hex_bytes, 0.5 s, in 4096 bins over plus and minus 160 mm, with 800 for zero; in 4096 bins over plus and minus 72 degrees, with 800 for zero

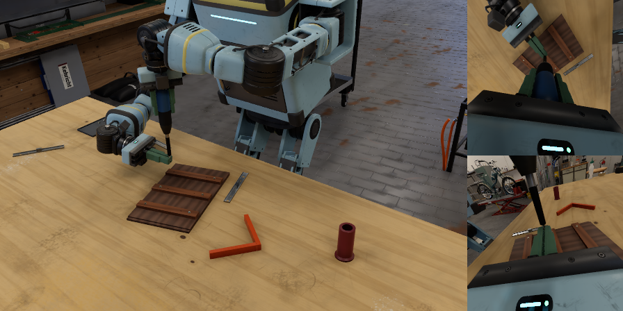R -217 726 1254, 90 13 -41, -41 0 -91, 2. L -209 565 1251, 1 100 1, 96 -1 27, 35. Base. Camera 836, -2 50 87, 100 3 0

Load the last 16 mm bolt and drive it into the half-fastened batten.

7F68247FD800800800FFF8067FC8048057FA78EFF1800800800
